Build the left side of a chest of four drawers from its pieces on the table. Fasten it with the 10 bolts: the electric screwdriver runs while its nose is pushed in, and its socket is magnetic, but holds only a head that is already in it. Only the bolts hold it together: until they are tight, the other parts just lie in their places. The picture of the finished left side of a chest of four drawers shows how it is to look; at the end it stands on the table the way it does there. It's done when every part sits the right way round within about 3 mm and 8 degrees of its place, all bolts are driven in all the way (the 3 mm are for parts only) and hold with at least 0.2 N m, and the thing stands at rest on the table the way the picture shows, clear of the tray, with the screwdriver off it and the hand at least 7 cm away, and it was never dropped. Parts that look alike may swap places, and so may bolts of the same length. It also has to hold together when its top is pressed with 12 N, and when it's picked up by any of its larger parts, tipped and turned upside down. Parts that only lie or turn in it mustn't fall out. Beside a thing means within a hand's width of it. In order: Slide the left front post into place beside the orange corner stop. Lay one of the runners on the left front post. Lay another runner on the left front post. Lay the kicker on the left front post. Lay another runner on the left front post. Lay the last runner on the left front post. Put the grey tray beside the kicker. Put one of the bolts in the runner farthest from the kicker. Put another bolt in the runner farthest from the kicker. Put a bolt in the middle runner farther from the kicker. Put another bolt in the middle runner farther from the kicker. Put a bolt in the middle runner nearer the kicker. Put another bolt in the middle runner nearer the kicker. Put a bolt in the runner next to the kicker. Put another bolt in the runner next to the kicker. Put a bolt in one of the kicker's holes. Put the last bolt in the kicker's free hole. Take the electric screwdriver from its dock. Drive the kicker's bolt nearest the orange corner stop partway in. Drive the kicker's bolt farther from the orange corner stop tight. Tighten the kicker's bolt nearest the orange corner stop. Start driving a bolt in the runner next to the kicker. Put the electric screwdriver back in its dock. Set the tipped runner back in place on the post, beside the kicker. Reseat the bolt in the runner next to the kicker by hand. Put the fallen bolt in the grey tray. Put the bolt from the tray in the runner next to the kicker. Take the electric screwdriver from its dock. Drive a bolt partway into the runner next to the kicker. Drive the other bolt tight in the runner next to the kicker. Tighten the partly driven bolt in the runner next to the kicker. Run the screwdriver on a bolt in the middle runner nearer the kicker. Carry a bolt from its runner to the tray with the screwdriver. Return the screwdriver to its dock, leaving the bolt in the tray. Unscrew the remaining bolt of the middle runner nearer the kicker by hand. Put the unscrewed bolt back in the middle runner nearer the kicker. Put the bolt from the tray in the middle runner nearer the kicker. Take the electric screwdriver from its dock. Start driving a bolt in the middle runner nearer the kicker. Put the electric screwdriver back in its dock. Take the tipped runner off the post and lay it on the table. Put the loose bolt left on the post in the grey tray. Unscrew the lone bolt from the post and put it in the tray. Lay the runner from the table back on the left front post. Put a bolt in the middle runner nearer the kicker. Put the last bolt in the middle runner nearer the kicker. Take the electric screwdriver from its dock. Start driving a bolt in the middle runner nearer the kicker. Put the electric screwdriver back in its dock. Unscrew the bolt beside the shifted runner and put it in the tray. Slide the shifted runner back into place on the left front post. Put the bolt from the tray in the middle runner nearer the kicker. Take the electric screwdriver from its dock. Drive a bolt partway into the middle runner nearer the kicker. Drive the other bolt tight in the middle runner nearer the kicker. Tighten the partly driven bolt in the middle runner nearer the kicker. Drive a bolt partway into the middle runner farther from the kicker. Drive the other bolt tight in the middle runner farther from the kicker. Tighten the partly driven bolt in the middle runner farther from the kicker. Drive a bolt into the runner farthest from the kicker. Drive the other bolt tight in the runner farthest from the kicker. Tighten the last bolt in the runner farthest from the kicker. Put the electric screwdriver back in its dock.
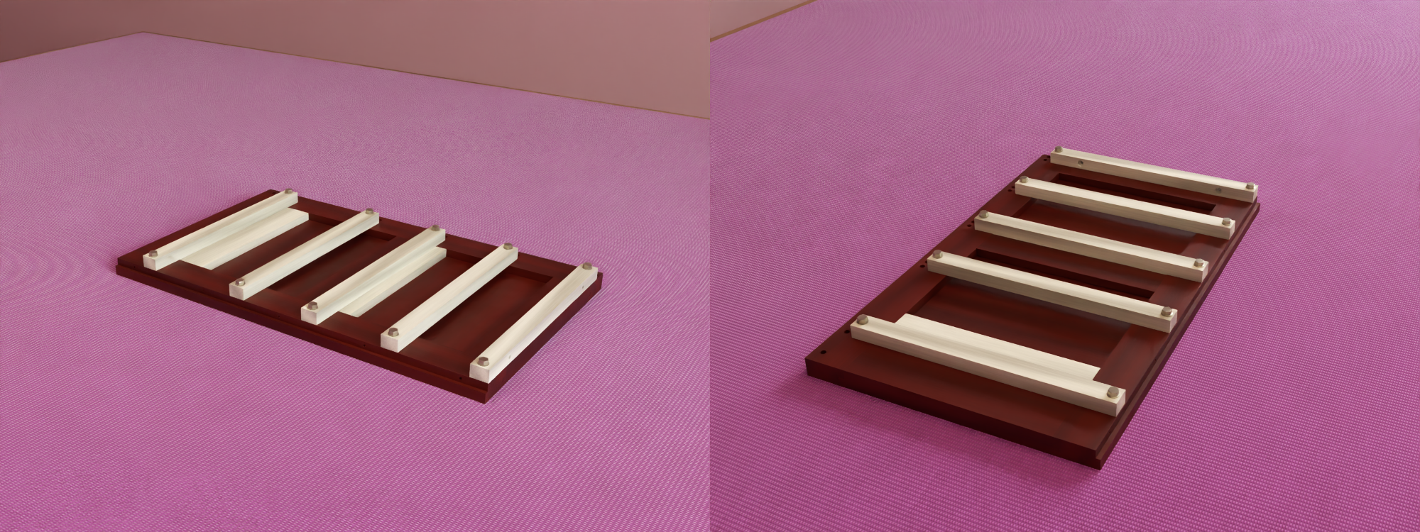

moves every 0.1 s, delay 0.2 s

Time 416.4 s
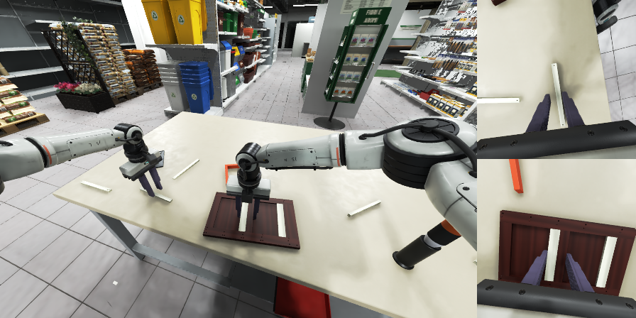C539 R505634333499600502598501481045e566538298 L415630361499600501462500408030e395544290 E502538

R494501495500507500500
R497501498499504500500
hold
hold
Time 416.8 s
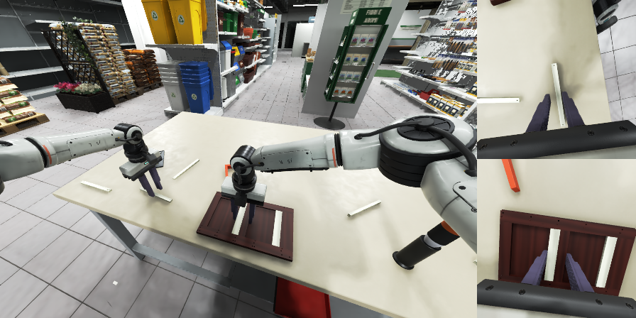C539 R502634330499600502595501470045e564537298 L415630361499600501462500408030e395544290 E502538

hold
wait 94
L500501500
R500500500 L498503498
L497506497
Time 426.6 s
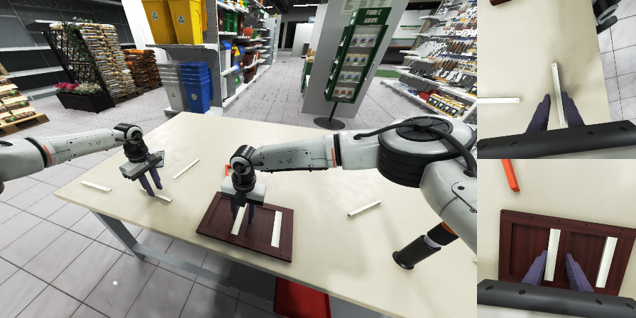C538 R502634330499600501595501470045e564538298 L415630361499600501462500408030e395544290 E502538

L497508498
L499508499
L500505500
L500502500
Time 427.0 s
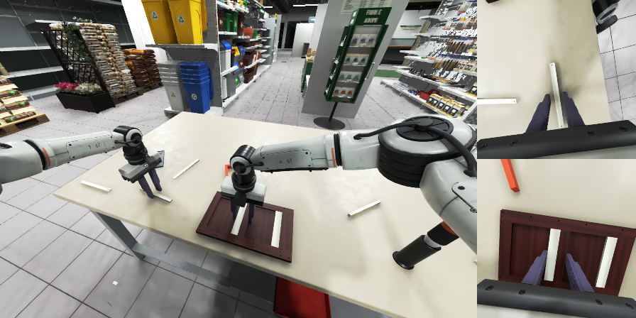C539 R502634330499600501595501469045e564538298 L414633360499600501462500408030e394545290 E502538

hold
R500500500500500500518 L500500500499500500470
hold
L500500500500500500500
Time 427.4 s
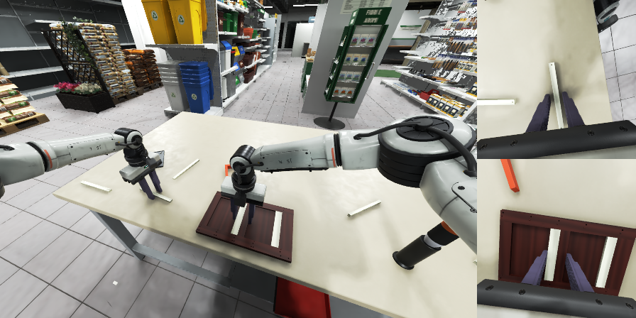C539 R502634330499600501595501469045e564538298 L414634360499600501462500408030e394546290 E502538

L500500500
hold
hold
hold
